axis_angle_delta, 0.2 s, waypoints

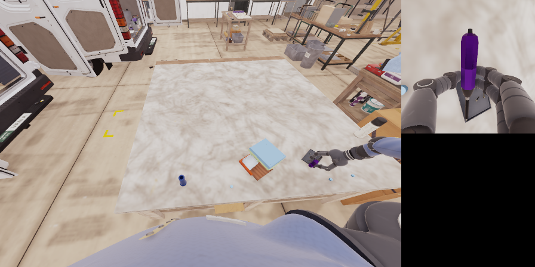R 515 -872 53, 22 35 -91, 90 29 33, 23, tips 0 -23 176, 15 22 178, -15 23 177. Base. Head -4 51. Camera 129 -18 949, 62 -4 -78, -7 -100 -1

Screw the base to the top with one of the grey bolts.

position: -0.1 0.0 0.2; rotation: 0.44 -0.83 -0.35 7.8; gripper: 0.8; thumb: 0.0 2.8 -1.2; index: 0.0 -2.3 -0.9; middle: 0.0 -2.2 -0.9
base: 0.0 0.0 0.0
